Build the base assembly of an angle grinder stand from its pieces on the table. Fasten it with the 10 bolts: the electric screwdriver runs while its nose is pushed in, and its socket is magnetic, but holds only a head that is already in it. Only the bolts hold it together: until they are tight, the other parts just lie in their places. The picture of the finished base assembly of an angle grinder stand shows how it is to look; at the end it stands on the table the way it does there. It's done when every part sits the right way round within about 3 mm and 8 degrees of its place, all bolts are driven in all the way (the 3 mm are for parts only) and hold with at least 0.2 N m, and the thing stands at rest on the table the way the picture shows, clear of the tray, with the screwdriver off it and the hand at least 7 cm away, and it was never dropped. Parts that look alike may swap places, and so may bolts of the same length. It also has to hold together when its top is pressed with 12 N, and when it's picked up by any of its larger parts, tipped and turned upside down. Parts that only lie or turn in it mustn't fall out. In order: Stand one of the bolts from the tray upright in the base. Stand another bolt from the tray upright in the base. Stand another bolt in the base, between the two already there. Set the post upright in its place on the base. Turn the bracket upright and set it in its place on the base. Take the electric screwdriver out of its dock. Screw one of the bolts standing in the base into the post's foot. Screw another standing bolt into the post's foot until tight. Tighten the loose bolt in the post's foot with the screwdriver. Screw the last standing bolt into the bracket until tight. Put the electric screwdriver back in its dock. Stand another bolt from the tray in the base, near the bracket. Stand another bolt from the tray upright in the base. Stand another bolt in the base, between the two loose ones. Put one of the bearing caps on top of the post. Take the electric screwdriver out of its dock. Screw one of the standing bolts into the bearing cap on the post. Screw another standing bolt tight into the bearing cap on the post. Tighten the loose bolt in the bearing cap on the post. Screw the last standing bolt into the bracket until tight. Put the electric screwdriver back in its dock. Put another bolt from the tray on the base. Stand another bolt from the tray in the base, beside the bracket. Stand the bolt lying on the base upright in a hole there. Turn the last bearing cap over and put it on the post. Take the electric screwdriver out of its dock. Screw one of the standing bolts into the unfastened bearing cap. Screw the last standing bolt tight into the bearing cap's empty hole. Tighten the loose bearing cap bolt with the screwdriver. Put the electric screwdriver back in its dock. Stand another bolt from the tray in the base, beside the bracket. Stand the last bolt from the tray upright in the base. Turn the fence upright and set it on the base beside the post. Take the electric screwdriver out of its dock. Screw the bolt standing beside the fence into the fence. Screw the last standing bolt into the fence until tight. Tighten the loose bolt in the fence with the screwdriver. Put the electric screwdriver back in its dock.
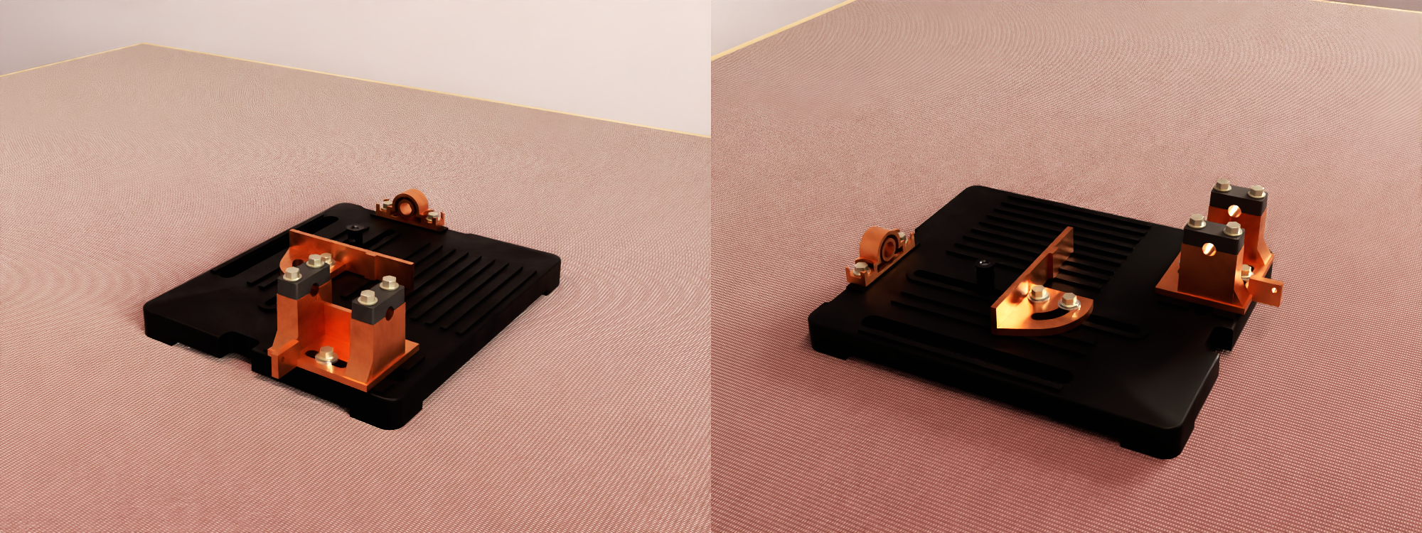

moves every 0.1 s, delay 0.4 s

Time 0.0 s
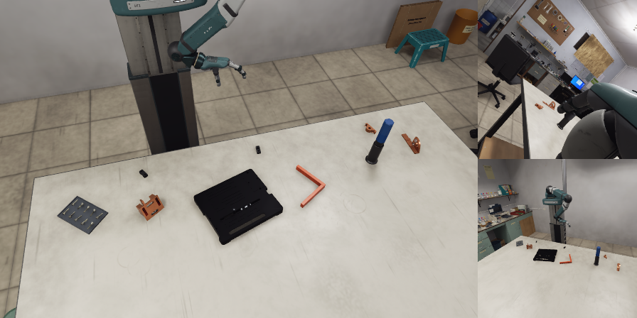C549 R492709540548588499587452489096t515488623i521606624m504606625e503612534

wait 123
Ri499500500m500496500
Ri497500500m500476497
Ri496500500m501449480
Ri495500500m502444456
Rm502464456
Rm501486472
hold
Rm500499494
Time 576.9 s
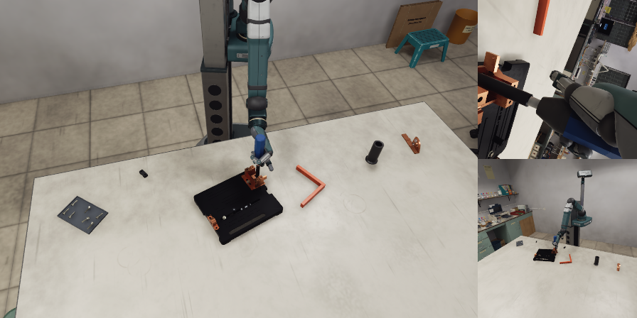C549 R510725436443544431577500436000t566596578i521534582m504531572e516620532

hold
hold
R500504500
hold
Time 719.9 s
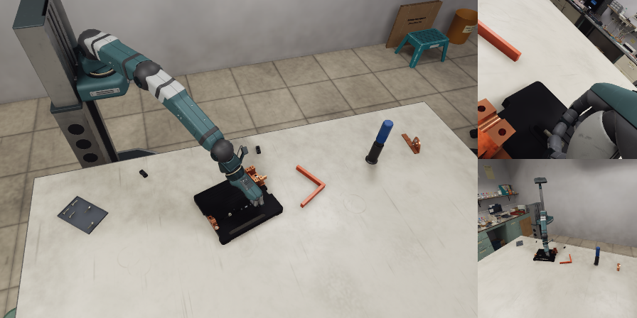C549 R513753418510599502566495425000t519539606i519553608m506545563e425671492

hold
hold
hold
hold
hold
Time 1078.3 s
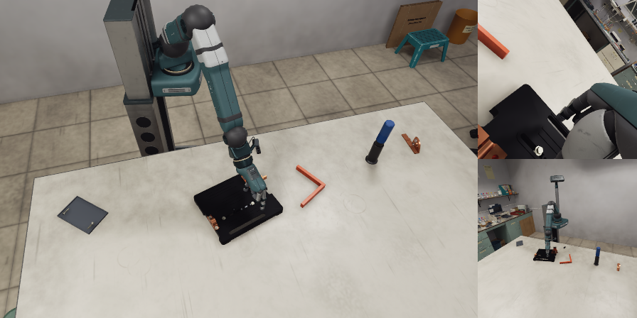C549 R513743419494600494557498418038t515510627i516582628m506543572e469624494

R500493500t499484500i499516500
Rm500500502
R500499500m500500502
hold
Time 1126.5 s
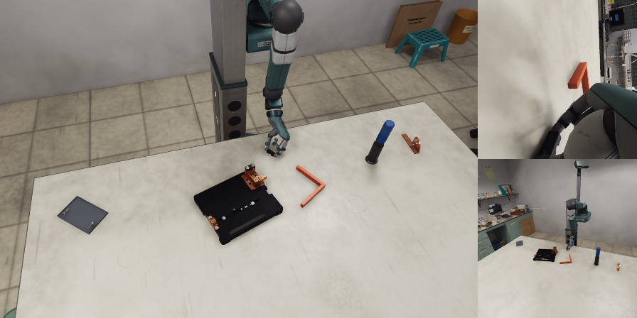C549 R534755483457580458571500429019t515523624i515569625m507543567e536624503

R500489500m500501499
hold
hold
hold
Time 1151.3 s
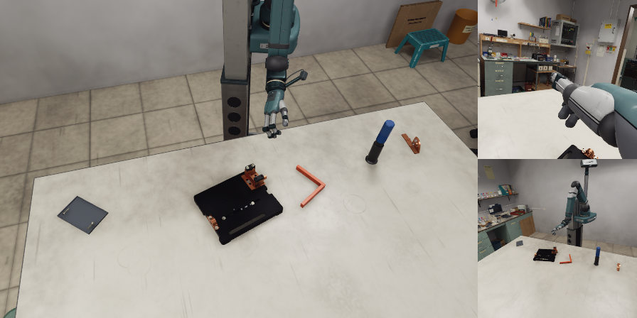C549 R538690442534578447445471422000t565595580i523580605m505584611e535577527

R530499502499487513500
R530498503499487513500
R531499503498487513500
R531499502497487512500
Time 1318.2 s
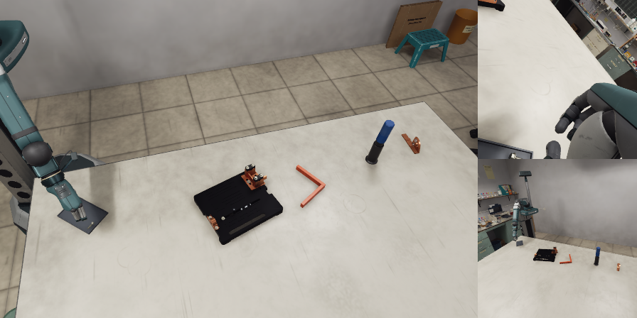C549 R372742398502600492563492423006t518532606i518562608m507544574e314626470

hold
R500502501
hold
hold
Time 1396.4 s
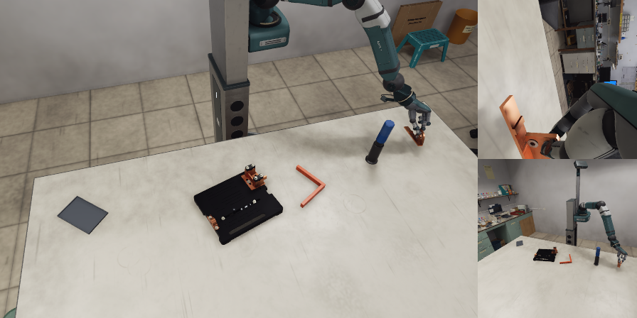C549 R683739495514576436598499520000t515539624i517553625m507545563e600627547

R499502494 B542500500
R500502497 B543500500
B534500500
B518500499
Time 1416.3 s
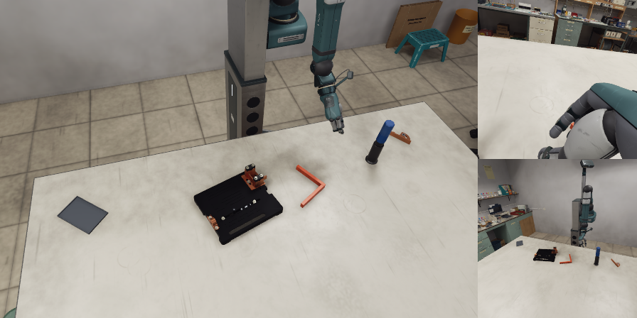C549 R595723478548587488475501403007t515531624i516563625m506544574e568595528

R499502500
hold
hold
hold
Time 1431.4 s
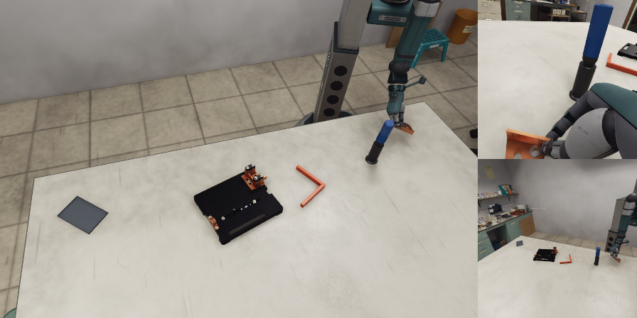C549 R664742509540587471431508428000t515540624i517554626m506545563e662609557

R485496519509507497500t503511496
R489497513506505498500
R493498507504503499500
R497500503
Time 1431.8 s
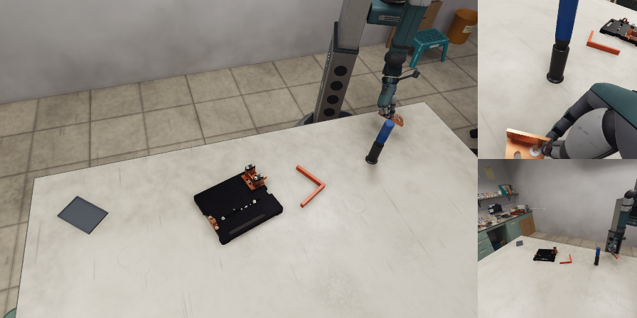C549 R657740519542588478424521438000t515540624i517554626m506545563e657601562

hold
R499500500
hold
Rt504512496
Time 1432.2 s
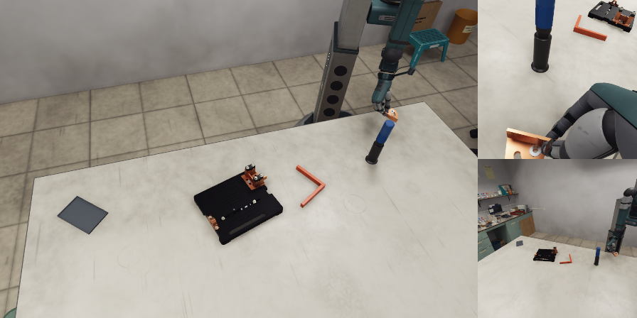C549 R654739522543588482422527444000t515540624i517554626m506545563e655599564

hold
B500500501
R502500500 B500500507
R508500500500498500500 B500500519
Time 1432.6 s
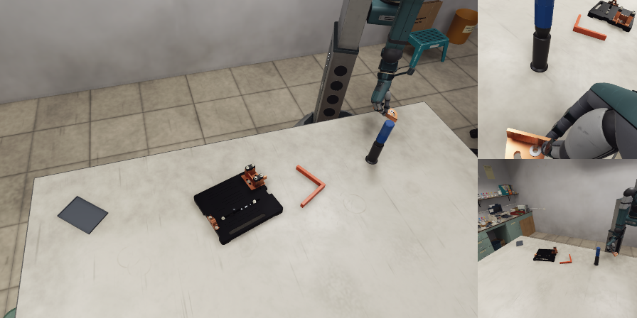C549 R654739522543588482422527444000t516540624i517554626m506545563e655599564

R515500500500496500500 B500500534
R522500501500495500500 B500500547
R524500502500494500500 B500500558
R523499502500494500500 B500500567
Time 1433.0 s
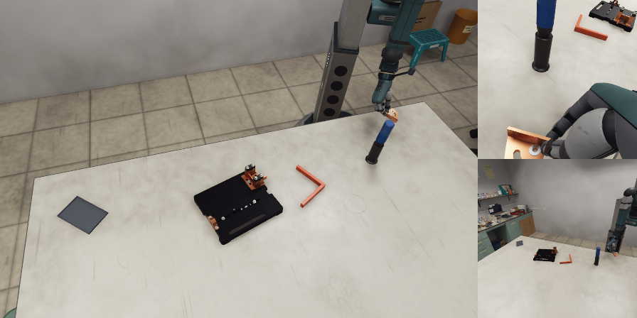C549 R657739522544588483424527441000t516540624i517554626m506545563e657599563

R520499503500495500500 B500500574
R517500504500496500500 B500500578
R513500504500497500500 B500500579
R508500503 B500500578
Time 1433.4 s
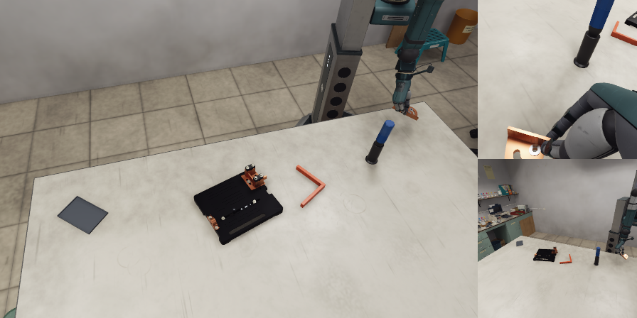C549 R684739525546588494440527425000t516540624i517554626m506545563e674599564

R503499501 B500500574
R498500499 B500500568
R493500496500502500500 B500500558
R489500493500504499500 B500500547
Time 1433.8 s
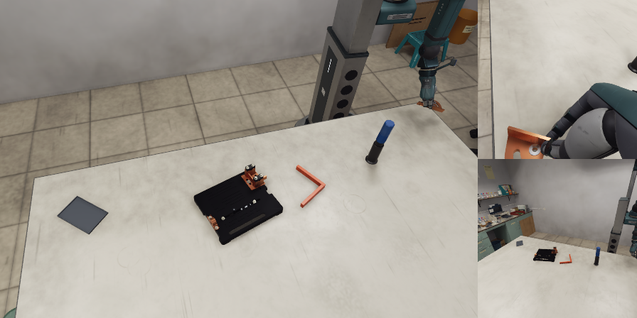C549 R712739536546588507462527412000t516540624i517554626m506545563e693599570

R486499490500505499500 B500500534
R483500487500505500500 B500500521
R480500486500506500500 B499500507
R480500487500506500500 B493500500
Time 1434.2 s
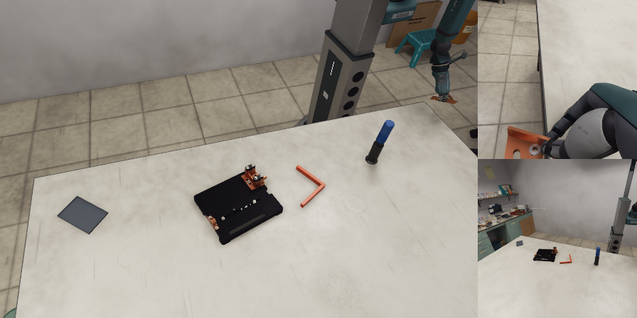C549 R727739546545588513475527407000t516540624i517554626m506545563e703599577

R483499489500505500500 B484500498
R488499493t502511496 B474500499
R493500496500501500500 B465500500
B457500500
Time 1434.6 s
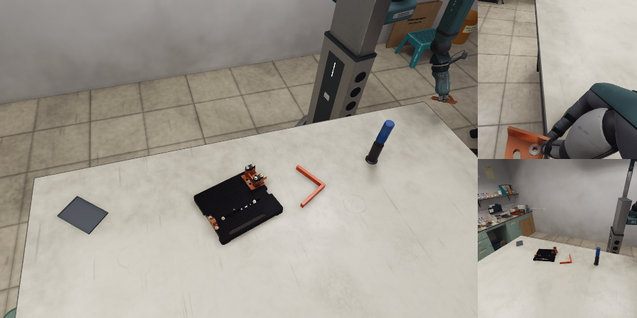C549 R722739542546588511471527408000t516540624i517554626m506545563e699599575

R499500500 B449500499
B442500499
B437500500
B432500500
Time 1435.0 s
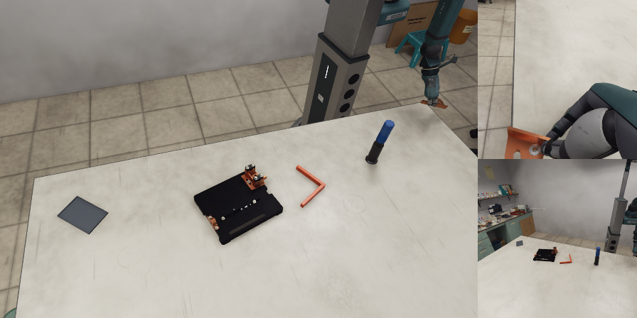C549 R707739535546588510468527409000t516540624i517554626m506545563e684599569

B429500499
B426500499
Rt503511496 B426500499
B427500500
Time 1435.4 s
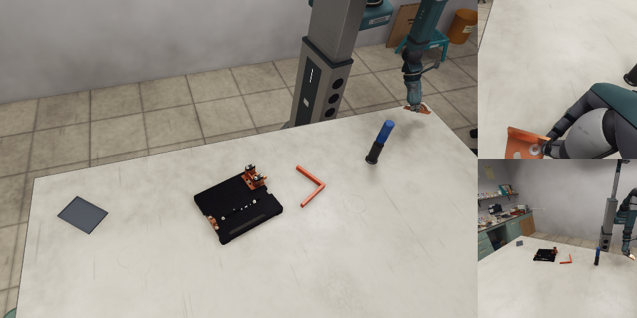C549 R684739525546588510468527409000t516540624i517554626m506545563e661599559

B430500500
B433500499
R500500500 B437500499
B443500499
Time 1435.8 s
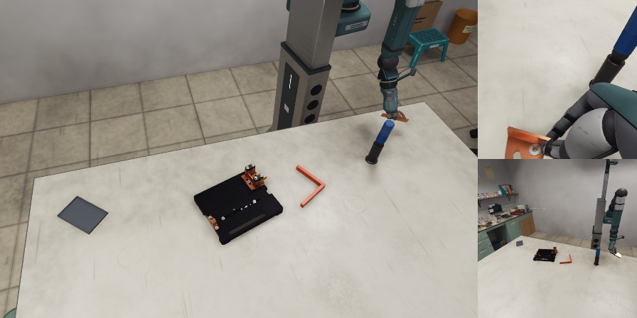C549 R652739511546588510468527409000t516540624i517554626m506545563e633599547

B450500500
B458500500
B467500500
B476500500
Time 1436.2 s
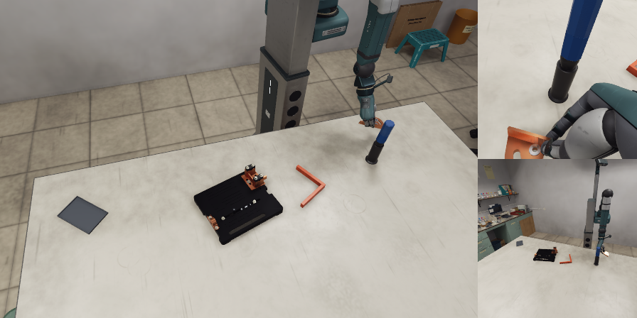C549 R629739501546588510468527409000t516540624i517554626m506545563e609599537

B485500500
B494500499
R499500500 B499500493
R496500497500502500500 B501500484
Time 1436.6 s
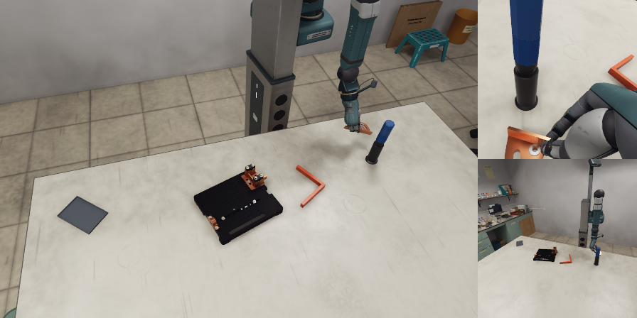C549 R618739497546588510468527409000t516540624i517554626m506545563e596599531

R490500494500503500500 B500500473
R485499492500504500500 B500500463
R483499492500505500500 B500500453
R483499492500505500500 B500500444
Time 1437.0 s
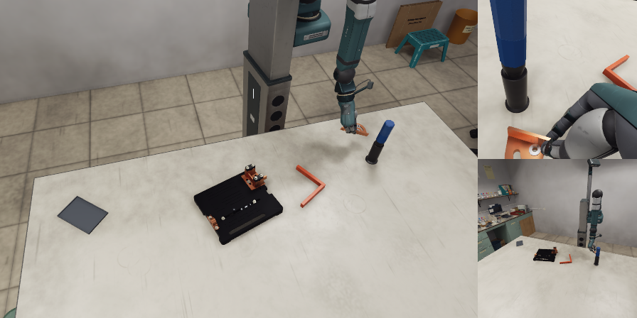C549 R614739494546588508465527410000t516540624i517554626m506545563e592599530

R483500493500504500500 B500500436
R483500494500504500500 B500500429
R485500496500504500500 B500500424
R488500498500503500500 B500500420
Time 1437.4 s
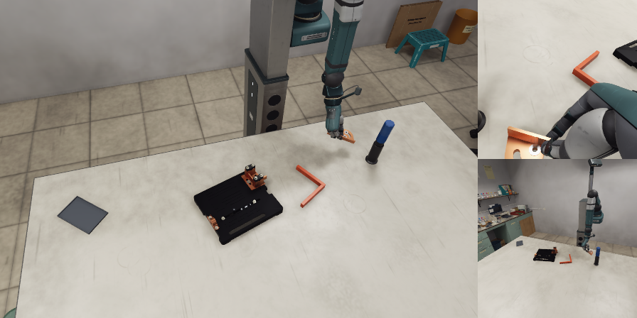C549 R594739485547588500449527418000t516540624i517554626m506545563e580599525

R490500500500502500500t502511496 B500500417
R492500500500502500500 B500500415
R494499500 B500500416
B500500417
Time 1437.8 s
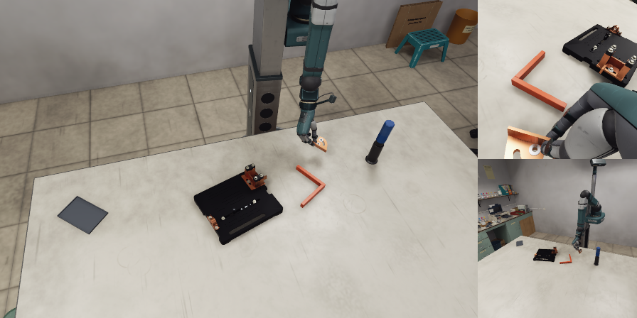C549 R564739479545588487429527435000t516540624i517554626m506545563e561599521

B500500419
R502500500 B500500422
R505500500500499500500 B500500427
R508500498500498500500 B500500434
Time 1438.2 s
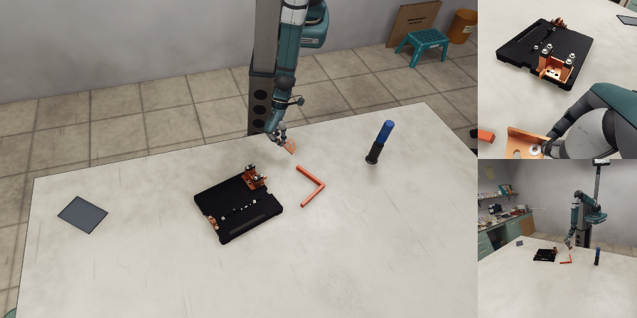C549 R531739481540588475414527458000t516540624i517554626m506545563e542599523

R510500497500497500500 B500500442
R512500495500497500500 B500500450
R514500494499496500500 B500500460
R515500493499496500500 B500500469
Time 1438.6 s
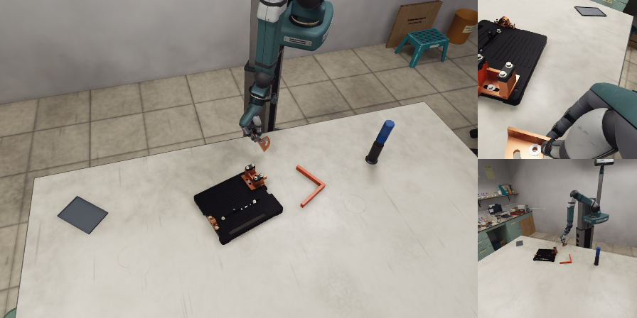C549 R513739486535588469408527473000t516540624i517554626m506545563e529599526

R516500493500496500500 B500500480
R517500492500495500500 B500500490
R518499491500495500500
R516499492500496500500
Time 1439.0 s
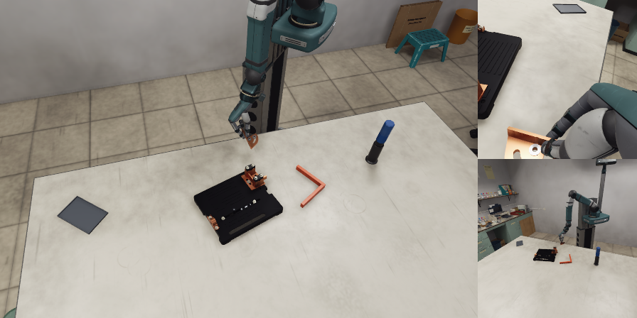C549 R505739490532588466406527479000t516540624i517554626m506545563e524599528

R511500495500497500500
R506500497
R503500499
hold
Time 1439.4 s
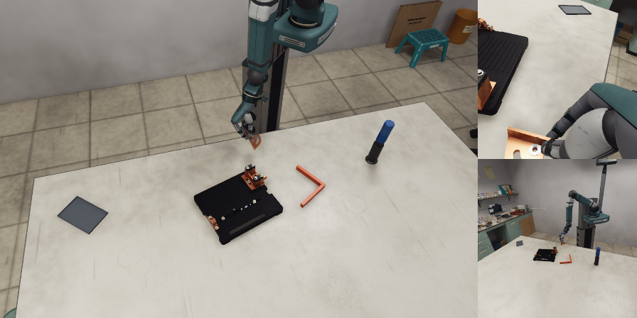C549 R510739487534588468407527475000t516540624i517554626m506545563e526599526

hold
hold
hold
hold
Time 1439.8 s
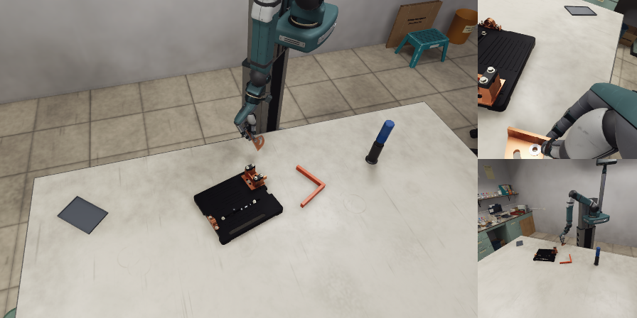C549 R512739487535588468407527474000t516540624i517554626m506545563e527599525

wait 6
R500499499
R499498495499500500500
R497496490
R494492482498499501500
R492487473496499502500
R491483465495498502500
R490480459495498502500
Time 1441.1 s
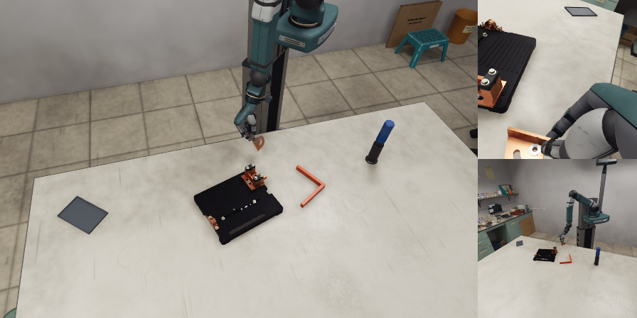C549 R511738485534588467407526473000t516540624i517554626m506545563e528599525

R489480457494499502500
R490483458494499502500
R491490459494499502500
R491497458494499502500
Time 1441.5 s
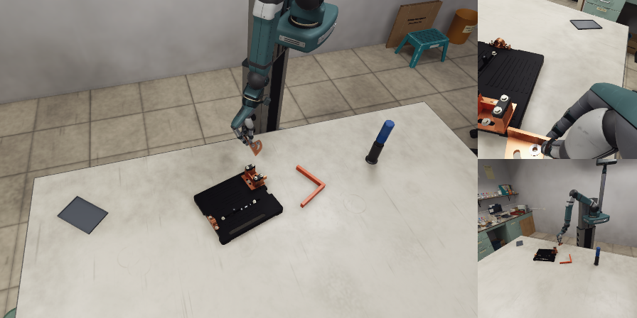C549 R508732471533587463407522470000t516540624i517554626m506545563e530597524

R492506457495499502500
R493511456495498501500
R493514456495498501500
R493515455495499501500
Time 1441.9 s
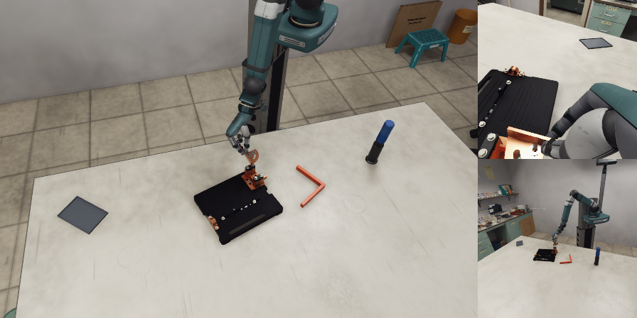C549 R503728454531585457407517467000t516540624i517554626m506545563e532600521

R494516456495499502500
R494517458495499502500
R496518464495499501500
R497518472496499501500
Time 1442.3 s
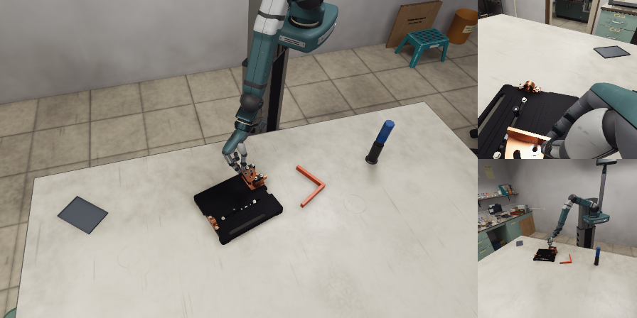C549 R501733435531582452408514464000t516540624i517554626m506545563e532612514

R499518483
R499516491
R500512497
R500508500
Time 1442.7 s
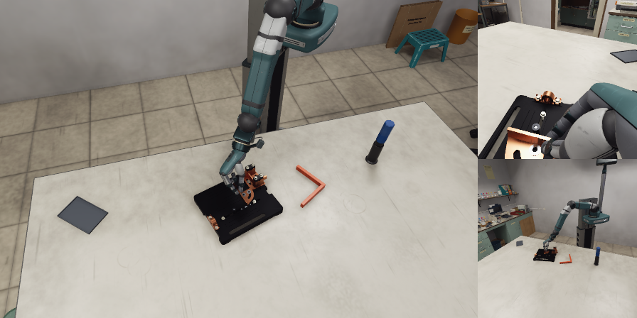C549 R499740420531580448408510461000t516540624i517553626m506545563e532627509

hold
hold
hold
hold
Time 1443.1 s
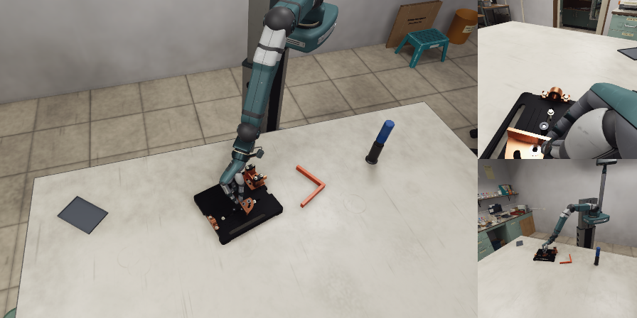C549 R499745417531580448408510461000t516540624i517553626m506545563e532633508

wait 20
R500500500
R500503500499499502500
R501505500499498503500
R501507501499497504500
R501506500499497504500
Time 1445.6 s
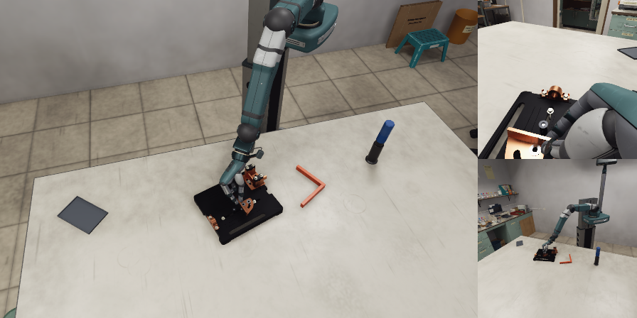C549 R499745417530580448408509461000t516540624i517553626m506545563e532634508

R501506500
R501504500
hold
R500502500
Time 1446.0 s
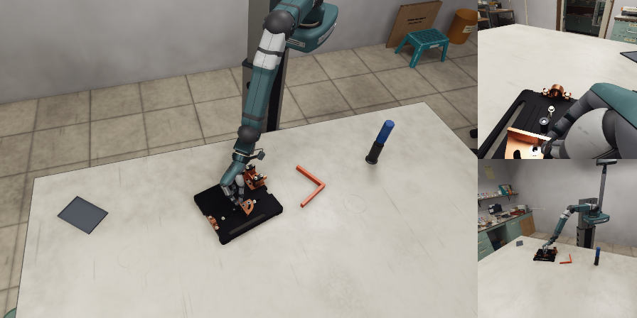C549 R499748417528580448410504457000t516540624i517553626m506545563e532636508

R500502500
hold
hold
hold
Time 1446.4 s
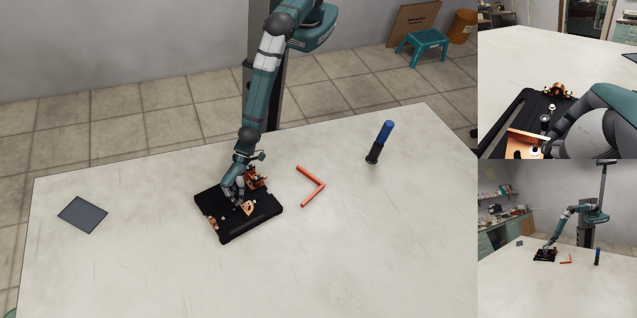C549 R499749417528580447410503457000t516540624i517553626m506545563e532637508

hold
hold
hold
hold
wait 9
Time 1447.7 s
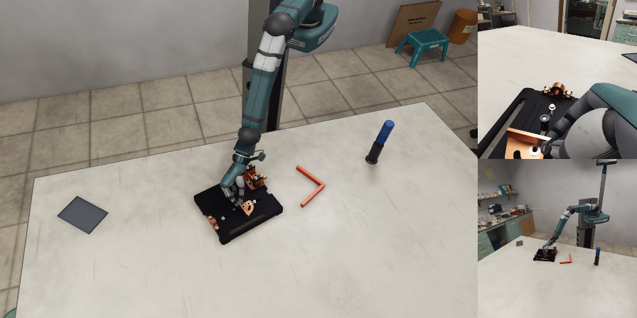C549 R499749417528580447410503457000t516540624i517553626m506545563e532637508

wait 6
Rt501509497i501491496
Rt500503499i500496499
Rt500499500i500501500
Rt500497500i500503500
Rt500495500i500505500
Rt500492500i499508499m500501503
Rt499492500i499507500m500499506
Rt499495500i499504500m500500506
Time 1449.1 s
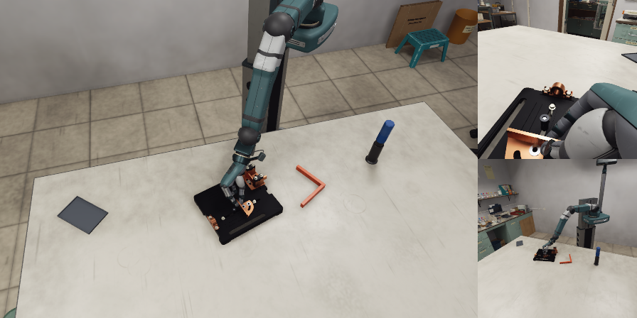C549 R499749417528580448410504457000t516538624i517555626m506545563e532637508

Rt499498500m500500506
Rm500500505
Rt499500501m500499504
Rm500499503
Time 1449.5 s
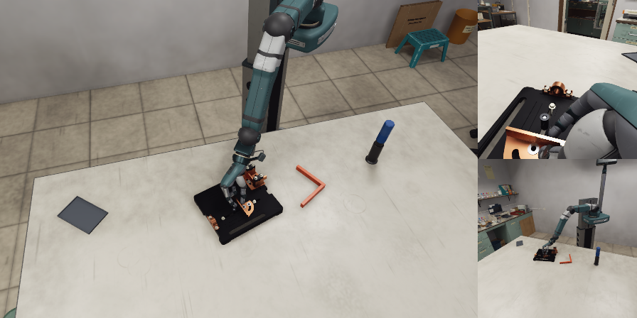C549 R499749417528580448410504457007t516531624i516562625m506544568e532637508

hold
hold
hold
Rt499500500
hold
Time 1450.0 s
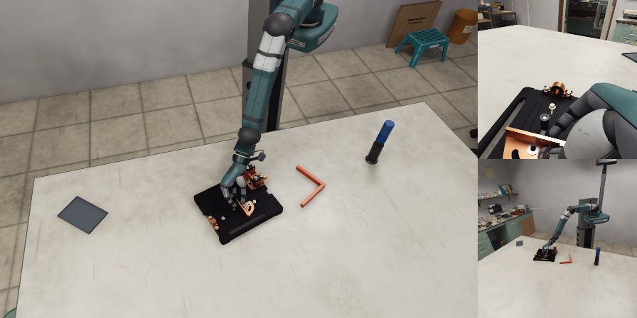C549 R499749417528580448410504457006t515532625i516562625m506544574e532637508

R499499502
R499496504
R497491509499501500500
R496487514499502500500
R497486521500502500500t501500500
R498488525501502500500
R499491521
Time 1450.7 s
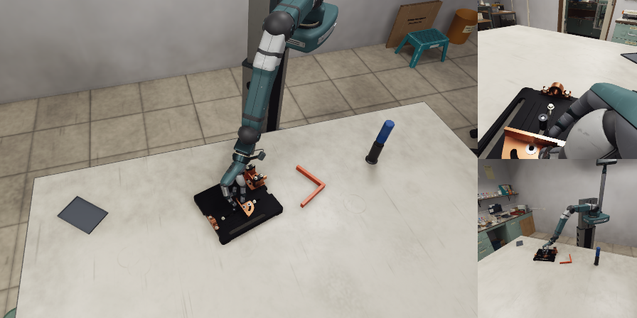C549 R499747419528580447409503458006t515532625i516562625m506544574e531635508

R500495514500501500500
R500498507
hold
R500499500
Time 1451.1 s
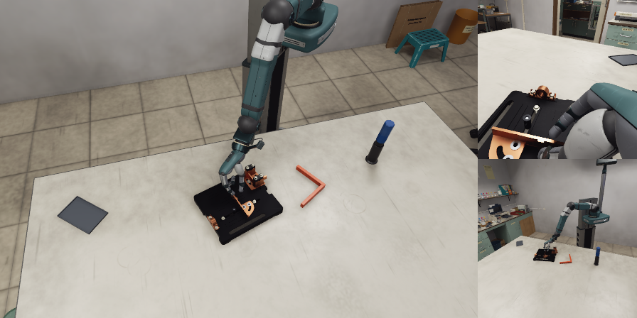C549 R497742428526580446408503460006t515532625i516562625m506544574e530626511

hold
hold
hold
hold
hold
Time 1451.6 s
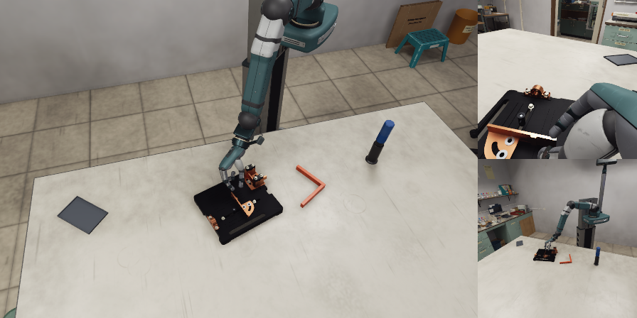C549 R498742430526580446408503461006t515532625i516562625m506544574e530624511

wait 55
Rt509504500i500502499m500501502
Rt534518493i502503494m499505513
Rt548535480i504514486m498517526
Rt542550464i506516485m498534532
Rt519550459i505515487m499530522
Rt503533472i503508494m500521511
Rt495515487i502503496m501513504
Rt495505497i501501498
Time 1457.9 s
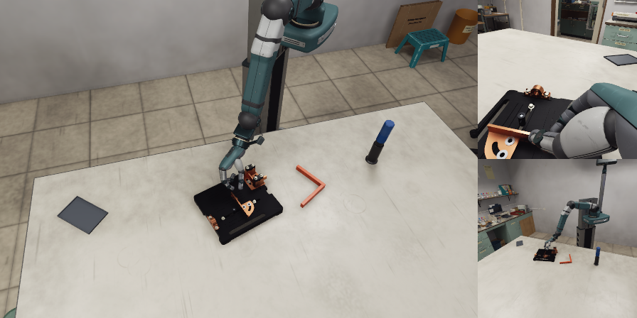C549 R498742430526580446408503461000t556553615i518569616m505552593e530624511

Rt497502499
hold
hold
hold
